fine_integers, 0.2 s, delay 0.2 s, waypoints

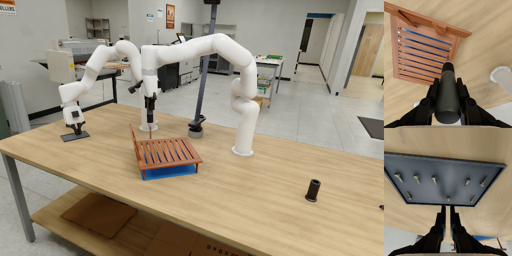R 407 -605 46, 13 36 -92, -94 35 0, 8. L 360 -113 290, 1 0 -100, -50 -87 -1, 32. Camera 1315 540 646, -85 -37 -38, -42 91 5
40681,-60454,4586,-15946,23069,3220,799,36007,-11316,28978,-30304,8132,-102,3183

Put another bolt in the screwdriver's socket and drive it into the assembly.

40628,-60444,4459,-16061,23023,3193,900,36008,-11309,29161,-30306,8133,-101,0
